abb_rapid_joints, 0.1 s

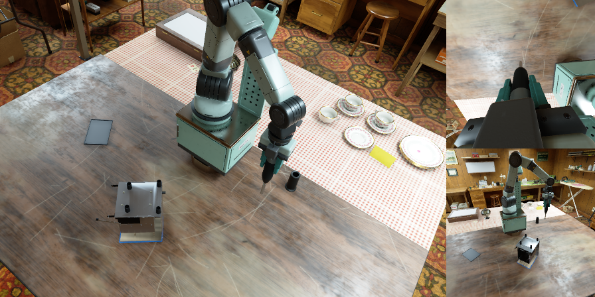R joints -24 13 46 119 -12 53 72, 158 309 341, 1 0 -100, 9 -100 0, 35. Camera 862 542 1198, -58 -33 -75, -59 80 10
MoveAbsJ [-24.3,12.7,46.1,119.0,-11.9,52.6,71.8], vmax, fine, tool0;
g_MoveTo 35.2;

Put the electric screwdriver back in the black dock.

MoveAbsJ [-31.4,14.4,47.1,119.6,-13.9,51.3,79.1], vmax, fine, tool0;
g_MoveTo 0.0;
